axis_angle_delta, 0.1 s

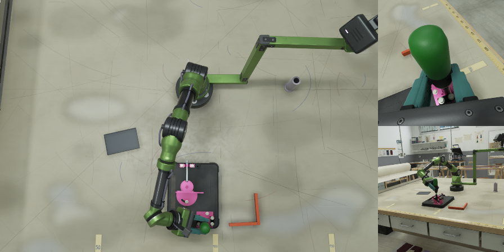R 582 30 165, 21 80 -56, 97 -26 0, 36. Camera 417 -34 1364, -18 1 -98, 0 100 1

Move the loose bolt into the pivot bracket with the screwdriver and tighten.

position: 0.0 0.0 -0.5; rotation: 0.93 -0.35 -0.12 0.2; gripper: 2.0
